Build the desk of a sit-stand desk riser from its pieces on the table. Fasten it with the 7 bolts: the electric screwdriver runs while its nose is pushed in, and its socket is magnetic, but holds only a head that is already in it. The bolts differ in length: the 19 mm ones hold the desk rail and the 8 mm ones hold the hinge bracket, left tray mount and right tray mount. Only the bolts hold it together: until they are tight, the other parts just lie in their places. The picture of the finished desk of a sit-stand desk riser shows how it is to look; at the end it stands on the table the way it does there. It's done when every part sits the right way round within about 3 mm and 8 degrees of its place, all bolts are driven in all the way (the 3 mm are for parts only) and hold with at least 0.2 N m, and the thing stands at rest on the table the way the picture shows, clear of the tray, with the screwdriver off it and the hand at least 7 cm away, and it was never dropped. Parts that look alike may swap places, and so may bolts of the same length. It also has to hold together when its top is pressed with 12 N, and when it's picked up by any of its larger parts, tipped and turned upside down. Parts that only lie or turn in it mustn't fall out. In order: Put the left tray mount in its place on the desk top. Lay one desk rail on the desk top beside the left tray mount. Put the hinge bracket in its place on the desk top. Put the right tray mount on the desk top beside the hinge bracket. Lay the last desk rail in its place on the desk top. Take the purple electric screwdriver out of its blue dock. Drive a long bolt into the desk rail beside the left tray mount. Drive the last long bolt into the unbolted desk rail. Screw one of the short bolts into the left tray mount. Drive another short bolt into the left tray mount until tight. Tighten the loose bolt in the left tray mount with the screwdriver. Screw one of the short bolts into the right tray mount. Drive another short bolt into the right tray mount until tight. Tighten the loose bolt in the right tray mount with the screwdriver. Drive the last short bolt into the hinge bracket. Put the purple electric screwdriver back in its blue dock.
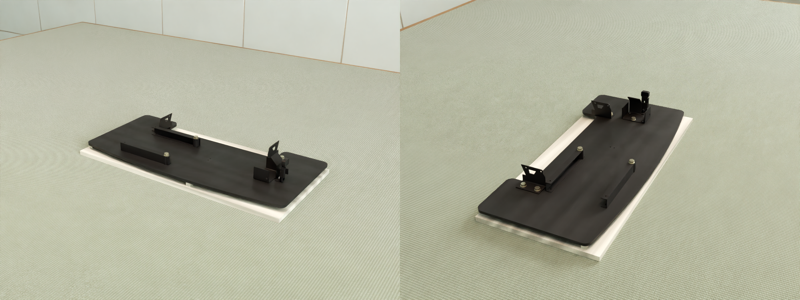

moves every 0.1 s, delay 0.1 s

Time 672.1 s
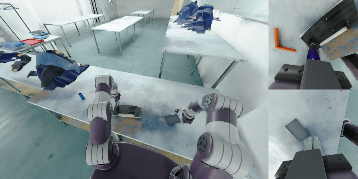C546 R600689331500600500480500402009e582574296 L454694389501600501559500419037e457585342

hold
hold
hold
L500502498
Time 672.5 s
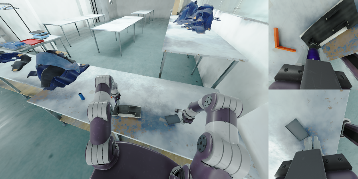C546 R600689331500600500480500402009e582574296 L454694389501600501559500419037e457585341

hold
hold
hold
hold
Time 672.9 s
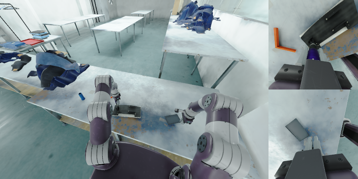C546 R600689331500600500480500402009e582574296 L454694389502600501559500419037e457585341

hold
hold
hold
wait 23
L500501499
